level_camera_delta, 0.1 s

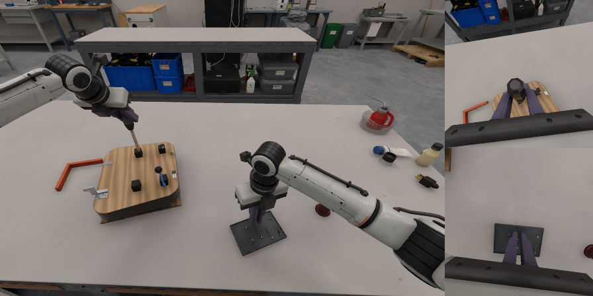R 101 558 310, 0 100 0, 95 0 32, 9. L -315 358 569, 2 80 60, 100 0 -3, 31. Base. Camera 596, 0 66 76, 100 0 0

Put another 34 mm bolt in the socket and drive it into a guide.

R500507500500503500501 L500505500500500500490 B500500500
